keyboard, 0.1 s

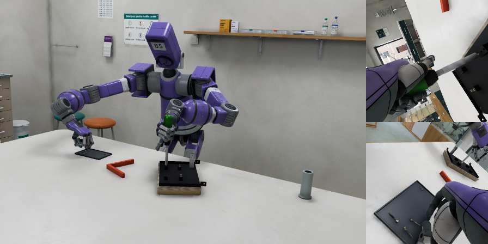R -444 533 1627, 0 100 0, 96 0 -29, 4, tips 17 33 107, 18 61 108, 7 43 74, -10 40 66. L -17 399 1359, 50 33 -80, 86 -10 50, 0, tips 66 -95 79, 21 -31 72, 5 -28 60, -10 -25 55. Base. Camera 1324, 1 23 97, 100 -4 0

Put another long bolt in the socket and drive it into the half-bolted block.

R> x1 L> f2
